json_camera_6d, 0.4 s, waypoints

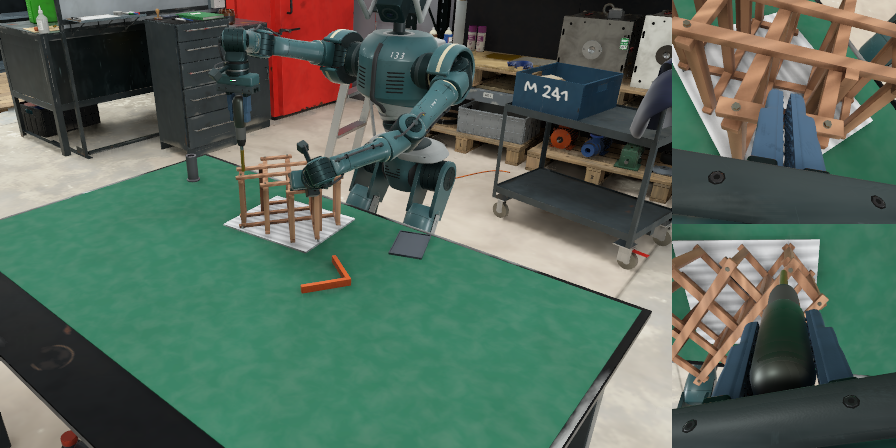R -269 -301 1655, -1 89 45, -93 -17 32, 34. L -90 -108 1646, -25 10 96, 96 -11 26, 4. Base. Camera 821, 1 -90 -44
{"right": {"position": [-0.269, -0.301, 1.655], "rotation": [-0.356, 0.416, -0.837, -0.934, -0.166, 0.315], "gripper": 0.034}, "left": {"position": [-0.090, -0.108, 1.646], "rotation": [-0.133, -0.989, 0.065, 0.959, -0.112, 0.262], "gripper": 0.004}, "base": [0.000, 0.000, 0.000]}

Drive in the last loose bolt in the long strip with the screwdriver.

{"right": {"position": [-0.272, -0.300, 1.656], "rotation": [-0.355, 0.412, -0.839, -0.935, -0.167, 0.314], "gripper": 0.000}, "left": {"position": [-0.090, -0.103, 1.647], "rotation": [-0.141, -0.987, 0.076, 0.961, -0.118, 0.250], "gripper": 0.007}, "base": [0.000, 0.000, 0.000]}
